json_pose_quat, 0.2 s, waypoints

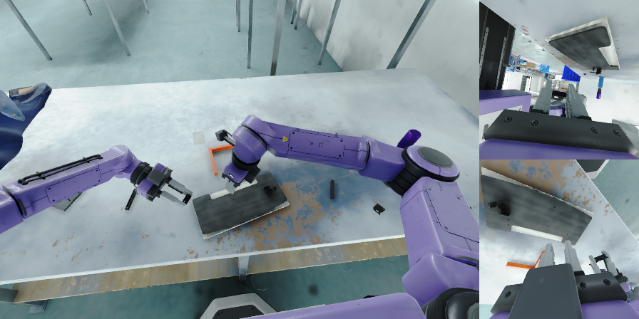R 447 -37 156, 6 22 -97, -73 68 11, 23. L 437 110 126, -46 -79 -41, 87 -50 0, 29. Base. Camera 125 -10 683, 61 -8 -78, -14 -99 0
{"right": {"position": [0.447, -0.037, 0.156], "rotation": [0.072, -0.392, 0.913, 0.090], "gripper": 0.023}, "left": {"position": [0.437, 0.110, 0.126], "rotation": [0.270, 0.727, 0.421, -0.471], "gripper": 0.029}, "base": [0.000, 0.000, 0.000]}

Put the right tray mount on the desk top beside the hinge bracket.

{"right": {"position": [0.435, -0.001, 0.173], "rotation": [0.122, -0.651, 0.747, 0.058], "gripper": 0.010}, "left": {"rotation": [0.268, 0.727, 0.424, -0.470], "gripper": 0.000}, "base": [0.000, 0.000, -0.001]}
